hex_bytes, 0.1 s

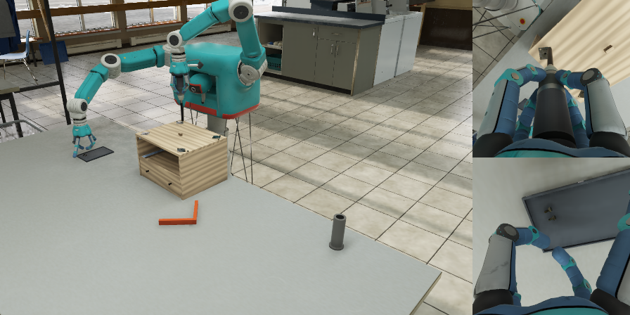R -714 783 1746, 0 100 0, 98 0 -19, 9, tips 0 -11 111, 96 0 108, 0 11 111, -90 0 114. L -237 484 1689, 1 100 -2, 75 -2 -66, 22, tips 0 15 122, 17 0 122, 0 -20 122, -19 0 122. Base. Camera 1588, 0 43 90, 100 0 0

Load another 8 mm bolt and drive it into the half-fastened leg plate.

800800800800800800EEC800800800800800800800800800800800800806800804800800800F2A800800800800800800800800800800800800800800800
